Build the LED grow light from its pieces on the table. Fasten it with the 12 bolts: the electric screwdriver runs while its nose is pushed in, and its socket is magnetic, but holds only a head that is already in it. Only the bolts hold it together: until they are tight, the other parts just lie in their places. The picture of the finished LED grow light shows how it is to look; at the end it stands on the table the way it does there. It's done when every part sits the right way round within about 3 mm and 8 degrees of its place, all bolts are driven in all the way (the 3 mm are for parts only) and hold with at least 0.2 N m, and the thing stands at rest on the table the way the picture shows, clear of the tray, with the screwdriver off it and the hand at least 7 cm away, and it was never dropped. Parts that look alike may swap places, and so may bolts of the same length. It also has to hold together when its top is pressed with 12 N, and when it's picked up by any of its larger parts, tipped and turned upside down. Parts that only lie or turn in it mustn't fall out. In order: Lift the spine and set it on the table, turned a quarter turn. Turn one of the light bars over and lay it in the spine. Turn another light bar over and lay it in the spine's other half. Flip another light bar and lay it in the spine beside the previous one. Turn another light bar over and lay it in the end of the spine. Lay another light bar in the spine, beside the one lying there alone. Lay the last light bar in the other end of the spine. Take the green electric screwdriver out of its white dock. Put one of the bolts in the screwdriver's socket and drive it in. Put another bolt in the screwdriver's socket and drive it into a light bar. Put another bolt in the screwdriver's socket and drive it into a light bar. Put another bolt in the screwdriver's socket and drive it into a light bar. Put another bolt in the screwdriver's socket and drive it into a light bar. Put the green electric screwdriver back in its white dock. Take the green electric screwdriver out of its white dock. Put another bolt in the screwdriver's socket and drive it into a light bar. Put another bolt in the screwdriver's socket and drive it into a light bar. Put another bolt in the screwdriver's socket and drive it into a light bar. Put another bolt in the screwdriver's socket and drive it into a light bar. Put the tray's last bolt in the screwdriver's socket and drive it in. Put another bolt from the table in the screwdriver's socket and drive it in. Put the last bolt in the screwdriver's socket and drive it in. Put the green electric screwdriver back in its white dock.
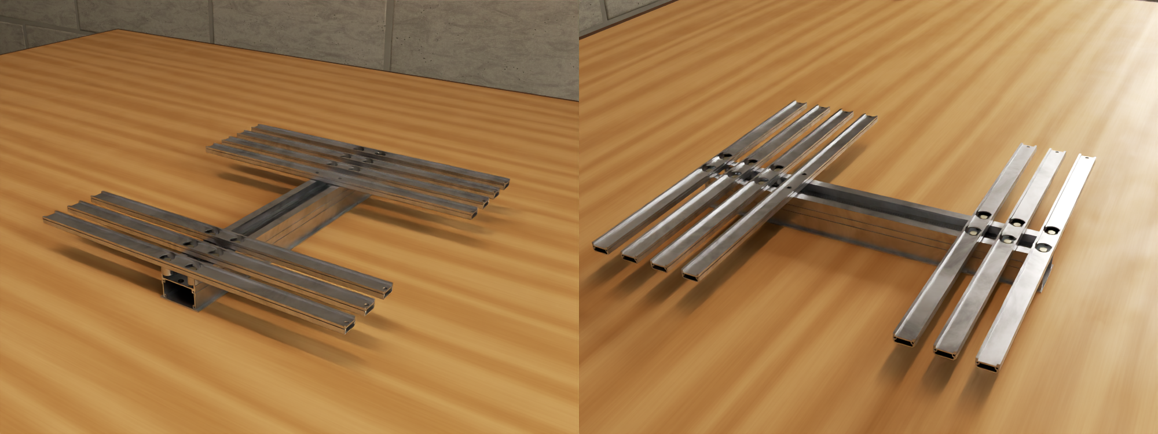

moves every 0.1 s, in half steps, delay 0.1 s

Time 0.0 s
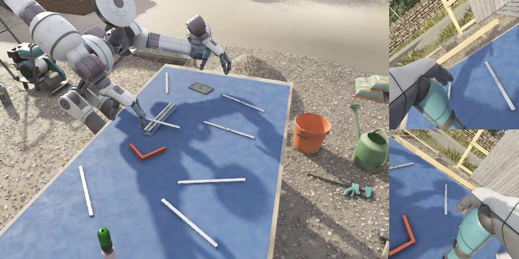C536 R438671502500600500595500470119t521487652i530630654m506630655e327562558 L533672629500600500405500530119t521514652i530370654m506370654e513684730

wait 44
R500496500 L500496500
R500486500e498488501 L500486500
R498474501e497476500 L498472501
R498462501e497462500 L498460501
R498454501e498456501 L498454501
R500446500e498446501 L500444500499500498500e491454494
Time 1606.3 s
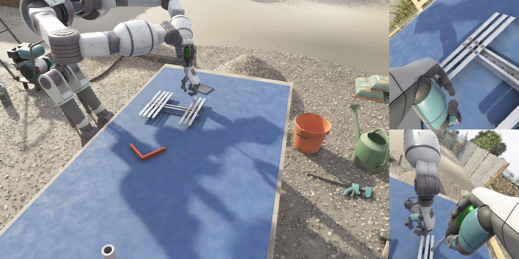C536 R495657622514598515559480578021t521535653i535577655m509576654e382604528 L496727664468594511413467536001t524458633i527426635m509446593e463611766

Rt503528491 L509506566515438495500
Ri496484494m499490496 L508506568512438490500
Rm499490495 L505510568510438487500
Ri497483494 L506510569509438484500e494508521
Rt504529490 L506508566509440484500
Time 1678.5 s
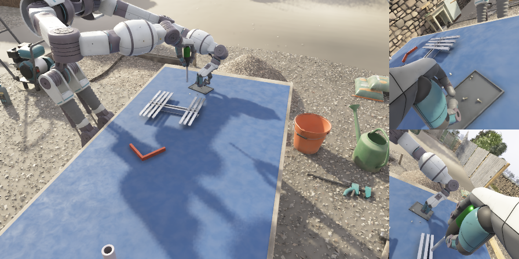C536 R496657622514598515559480578021t521536653i534577655m509576654e382603529 L521733694497600498577504564000t524456633i527428636m509445593e454654762

hold
L497500500
L496502502500502500500
L495506506500504500500
L495508506500506500500
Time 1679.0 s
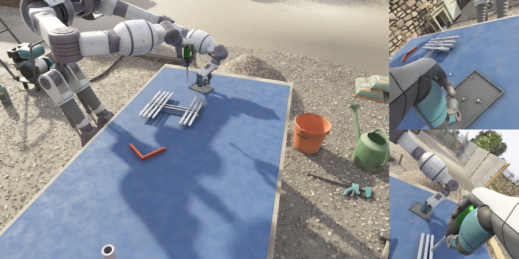C536 R496657622514598515559480578020t521536653i533577655m508576654e382603529 L521734694497600498577504563000t524456633i527428636m509445593e454654762

L493508507500506500500
L493506504500506500500
L493506507500506500500
L492506506500506500500
L493508507500506500500e500496503
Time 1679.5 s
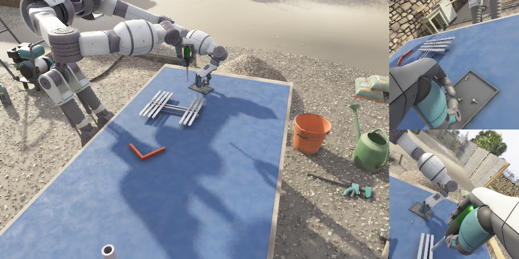C536 R496657622514598515559480578020t521536653i533577655m508576654e382603529 L519736696497600498581504559000t524456633i527428636m509445593e453655763

L492508506500506500500
L495508506500506500500
L493508504
L494510503500504500500
L497510503
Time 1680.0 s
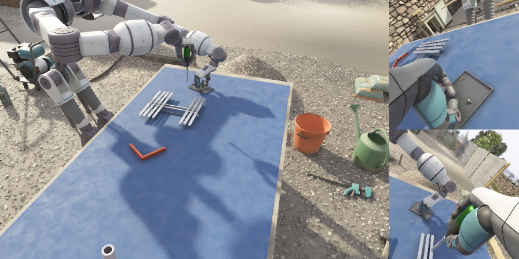C536 R496658622514598515559480578020t521536653i533577655m508576654e382603529 L517738697497600498583504556000t524456633i527428636m509445593e453655763

L499508501
L500506500
hold
L500504500
L500500500i500499500
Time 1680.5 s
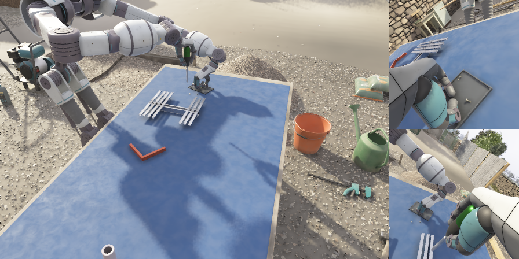C536 R495657622514598515559480578020t521536653i533577655m508576654e382603529 L517739697497600498584504555000t524456633i527428635m509445593e453655762

hold
hold
hold
Rt503529490
hold
